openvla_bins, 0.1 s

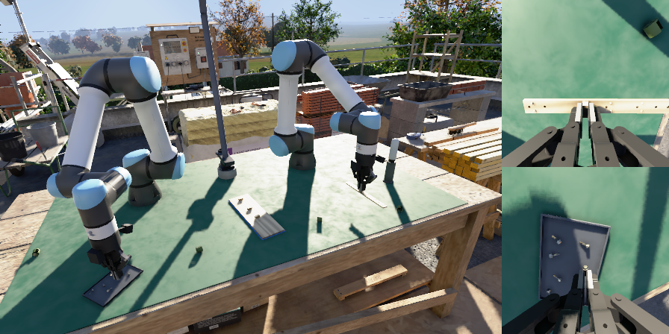R -402 313 840, 5 90 43, 96 9 -28, 2. L 455 73 1153, 6 90 44, 37 39 -85, 7. Camera 676, -5 -90 -43

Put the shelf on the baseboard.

128 125 126 128 128 128 0 128 128 128 128 128 128 1
